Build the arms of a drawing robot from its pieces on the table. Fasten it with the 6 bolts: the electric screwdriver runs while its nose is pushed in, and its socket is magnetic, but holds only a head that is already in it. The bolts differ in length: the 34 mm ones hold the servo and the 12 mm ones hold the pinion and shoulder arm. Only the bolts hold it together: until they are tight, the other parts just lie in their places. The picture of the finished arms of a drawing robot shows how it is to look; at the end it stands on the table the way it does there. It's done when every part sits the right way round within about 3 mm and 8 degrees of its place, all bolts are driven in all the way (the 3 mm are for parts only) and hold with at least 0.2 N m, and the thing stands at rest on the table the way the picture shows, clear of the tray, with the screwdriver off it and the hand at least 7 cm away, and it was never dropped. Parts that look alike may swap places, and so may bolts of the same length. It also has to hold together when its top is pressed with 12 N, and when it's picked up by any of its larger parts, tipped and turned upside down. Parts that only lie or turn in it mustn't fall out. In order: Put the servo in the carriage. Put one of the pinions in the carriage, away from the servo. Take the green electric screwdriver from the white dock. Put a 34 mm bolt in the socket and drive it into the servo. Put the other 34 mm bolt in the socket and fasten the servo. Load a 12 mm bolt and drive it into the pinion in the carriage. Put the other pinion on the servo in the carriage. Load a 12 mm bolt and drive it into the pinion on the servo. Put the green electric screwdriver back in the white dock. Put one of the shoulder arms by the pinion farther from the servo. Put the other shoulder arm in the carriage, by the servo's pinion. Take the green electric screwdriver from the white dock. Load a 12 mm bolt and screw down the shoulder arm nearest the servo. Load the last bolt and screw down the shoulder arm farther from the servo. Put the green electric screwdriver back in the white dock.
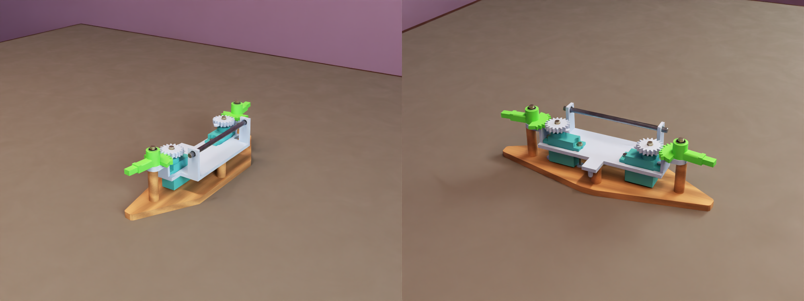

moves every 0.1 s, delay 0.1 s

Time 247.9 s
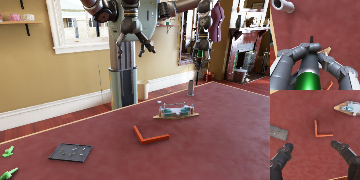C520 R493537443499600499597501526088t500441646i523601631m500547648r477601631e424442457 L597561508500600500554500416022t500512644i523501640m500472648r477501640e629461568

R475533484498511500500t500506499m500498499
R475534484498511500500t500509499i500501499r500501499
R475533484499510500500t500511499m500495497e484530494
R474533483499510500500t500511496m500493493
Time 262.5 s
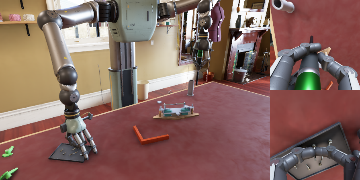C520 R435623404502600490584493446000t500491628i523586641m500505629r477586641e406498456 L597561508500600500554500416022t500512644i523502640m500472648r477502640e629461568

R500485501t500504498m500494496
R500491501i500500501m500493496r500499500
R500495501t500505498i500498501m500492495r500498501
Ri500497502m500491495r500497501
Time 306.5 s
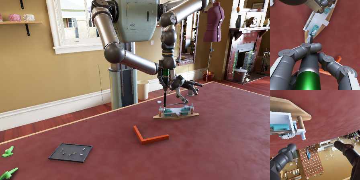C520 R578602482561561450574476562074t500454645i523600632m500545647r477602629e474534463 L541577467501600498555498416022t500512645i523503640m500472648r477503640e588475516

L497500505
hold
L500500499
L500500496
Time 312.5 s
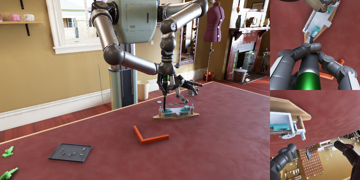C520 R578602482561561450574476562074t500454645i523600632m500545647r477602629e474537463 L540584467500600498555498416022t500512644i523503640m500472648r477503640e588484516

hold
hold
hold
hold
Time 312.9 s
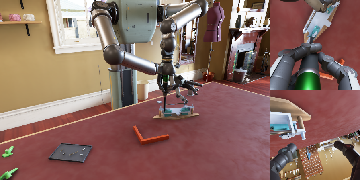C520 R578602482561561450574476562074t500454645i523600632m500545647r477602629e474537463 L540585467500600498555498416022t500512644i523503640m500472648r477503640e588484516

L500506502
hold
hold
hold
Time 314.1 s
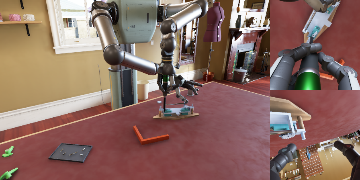C520 R578602482561561450574476562074t500454645i523600632m500545647r477602629e474537463 L540585467500600498555498416022t500512644i523503640m500472647r477503640e588484516

hold
hold
L500506502
hold
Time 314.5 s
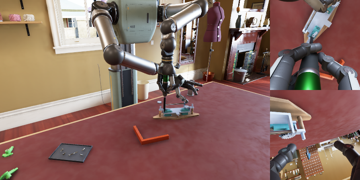C520 R578602482561561450574476562074t500454645i523600632m500545647r477602629e474537463 L540585467500600498555498416022t500512644i523503640m500472647r477503640e588484516

hold
hold
L500506502
hold
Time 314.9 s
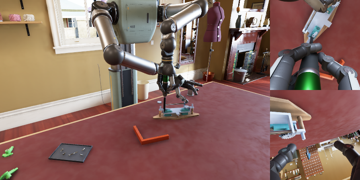C520 R578602482561561450574476562074t500454645i523600632m500545647r477602629e474537463 L540585467500600498555498416022t500512644i523503640m500472647r477503640e588484516

hold
hold
L500506502
hold
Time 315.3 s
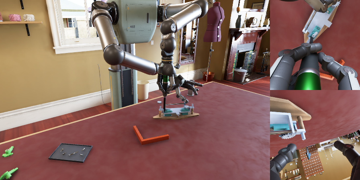C520 R578602482561561450574476562074t500454645i523600632m500545647r477602629e474537463 L540585467500600498555498417022t500512644i523503640m500472647r477503640e588484516

hold
hold
hold
L500506502
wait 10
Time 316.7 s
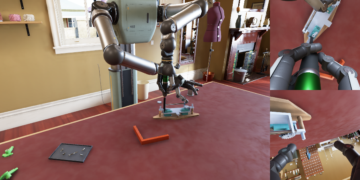C520 R578602482561561450574476562074t500454645i523600632m500545647r477602629e474537463 L540585467500600498555498416022t500512644i523503640m500472647r477503640e588484516

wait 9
Lt500477488
Le508568510
hold
Lt500472482m500531492
hold
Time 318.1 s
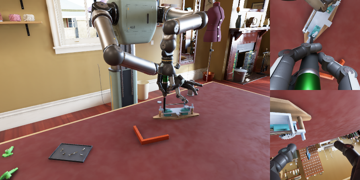C520 R579602482561561450574476562074t500454645i523600632m500545647r477602629e473537463 L540585467500600498555498416022t500511644i523503640m500471648r477503640e590500518

Lm500532491
Lt500474484
L500506503m500533490
L500506503500500500500
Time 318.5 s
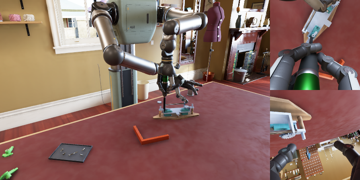C520 R578602482561561450574476562074t500454645i523600632m500545647r477602629e473537463 L540585467500600498555498416022t500510644i523503640m500470648r477503640e590500518

hold
hold
hold
hold
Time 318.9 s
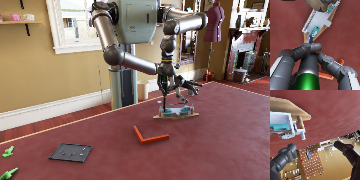C520 R578602482561561450574476562074t500454645i523600632m500545647r477602629e473537463 L540585467500600497555498416022t500511644i523503640m500471648r477503640e591501518

hold
hold
hold
hold
hold
hold
hold
hold
hold
Lm500534490
Lt500474485
hold
hold
hold
hold
hold
hold
hold
hold
hold
hold
hold
hold
hold
hold
hold
Lt500475485
hold
hold
hold
hold
hold
Lm500534489
hold
hold
hold
hold
Lt500475486
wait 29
Lt500476487
hold
hold
hold
hold
R499503500
R497507498
R497509498
R498508500
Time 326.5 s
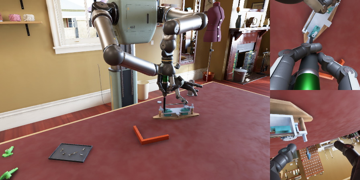C520 R578605482561561450575476562074t500454645i523600632m500545647r477602629e473537463 L540585467500600497555498416022t500511644i523503640m500471648r477503640e591501518

R499506502
R499504501
R500503500
R500504500
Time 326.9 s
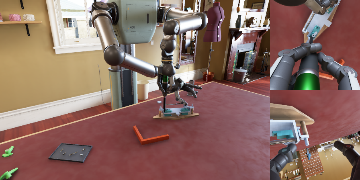C520 R577606482561561450575476562074t500454644i523600632m500545647r477602629e474537463 L540585468500600497555498416022t500511644i523503640m500471648r477503640e591501518

hold
R500504501t500499501
Lm500534488
Rt500498501
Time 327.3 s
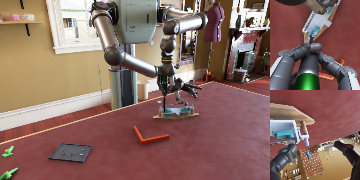C520 R577606482561561450575477562073t500454645i523600632m500545647r477602629e474538463 L540585468500600497555497416022t500511644i523503640m500471648r477503640e590501518

hold
hold
L500504502
L500503502e499495499
L500500502
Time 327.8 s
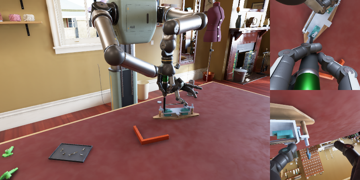C520 R577606482561561449575477562074t500454645i523600632m500545647r477602629e475537463 L540585468500600497555498416022t500511644i523503640m500471648r477503640e591499518

Rt500498500 L500496502e499490498
L501493501e500488498
Rt500497500 L501490501e500485498
R499501500 L500482502m500534488e501479498
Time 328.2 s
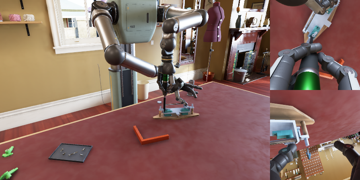C520 R578606482561561450575477562074t500454645i523600632m500545647r477602629e475537464 L540582468500600497555498416022t500511644i523503640m500471648r477503640e591494518

R500498500 L500479502e501476499
R499492501 L500483502e500480499
R499487501e495496497 L500487501
R499488501t500501500 L500493502e499492499
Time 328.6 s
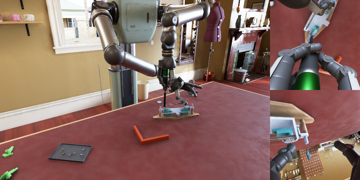C520 R578603482561561450575476562076t500452645i523600632m500545647r477602629e474536463 L541576468500600497555498416022t500511644i523503640m500471648r477503640e591486517

R499492501e495503498
Le499497499
Re497507499
Le499497499
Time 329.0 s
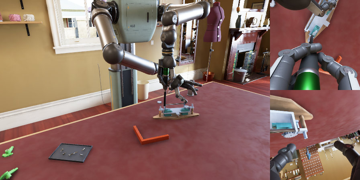C520 R578601481562561450574475562075t500453645i523600632m500545647r477602629e473535462 L541575468500600497555497416022t500511644i523503640m500471648r477503640e591485517

Re497507500
Le499497499
Re497507500
Le499498499
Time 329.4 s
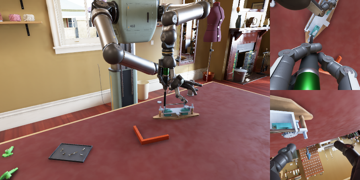C520 R578601481562561450574475562075t500453645i523600632m500545647r477602629e473535462 L541575468500600497555497416022t500511644i523503640m500471648r477503640e591485517

Re497507500
Le499497499
Re497507500
Le499497499
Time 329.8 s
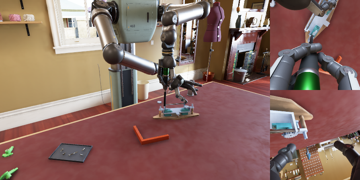C520 R578601481562561450574475562075t500453645i523600632m500545647r477602629e473535462 L541575468500600497555498416022t500511644i523503640m500471648r477503640e591485517

Re497507500
Le499497499
Re497506500
Lm500535488e499497499
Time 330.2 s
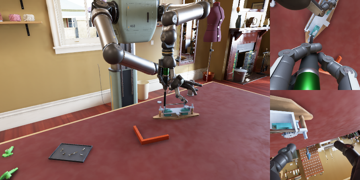C520 R578601481562561450574475562075t500453645i523600632m500545647r477602629e473535462 L541575468500600497555498416022t500511644i523503640m500471648r477503640e591485517

Re497507500
Le499497499
Re497507499
Le499497499
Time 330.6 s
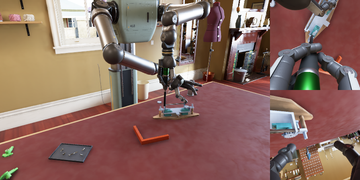C520 R578601481562561450574475562075t500453645i523600632m500545647r477602629e473535462 L541575468500600497555497416022t500511644i523503640m500471648r477503640e591485517

Re497507500
Le499497499
Re497507500
Lt500476487e499497499
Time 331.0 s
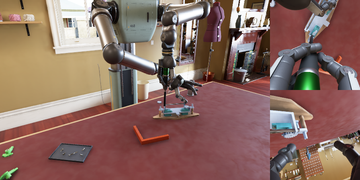C520 R578601481562561450574475562075t500453645i523600632m500545647r477602629e473535462 L541575468500600497555497416022t500511644i523503640m500471648r477503640e591485517

Re497507499
Le499497499
Re497507500
Le499497499
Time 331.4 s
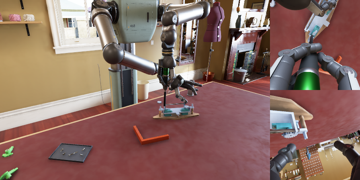C520 R577602482561561451574476562075t500453645i523600632m500545647r477602629e473535462 L541576468500600498555498416022t500511644i523503640m500471648r477503640e591485517

Re497507500
Lm500535487e499497499
hold
hold
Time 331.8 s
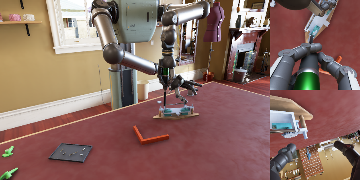C520 R577601482561561450574476562075t500453645i523600632m500545647r477602629e473534463 L541576468501600498555498416022t500511644i523503640m500471648r477503640e591485517

hold
hold
hold
hold
hold
hold
hold
hold
hold
hold
hold
hold
hold
hold
hold
hold
hold
hold
hold
hold
hold
Lm500536487
hold
hold
hold
hold
hold
hold
hold
hold
hold
hold
hold
hold
hold
Lt500477488
hold
hold
Lt500476487
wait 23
Lt500477488
hold
hold
Lm500536486
hold
hold
hold
hold
hold
hold
hold
hold
hold
hold
hold
hold
hold
hold
Lr500501500
hold
Li500501500
hold
hold
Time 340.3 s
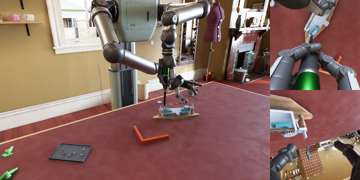C520 R577601482561561450574476562075t500453645i523600632m500545647r477602629e473534463 L541576468500600498555498416022t500511645i523504640m500471648r477503641e591485517

hold
hold
Lm500537486
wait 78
Lm500537485
hold
hold
hold
hold
hold
hold
hold
hold
hold
hold
hold
hold
hold
hold
hold
hold
hold
L500495501
L500492501e499491499
Re499502501 L499489501
L499487501e498485499
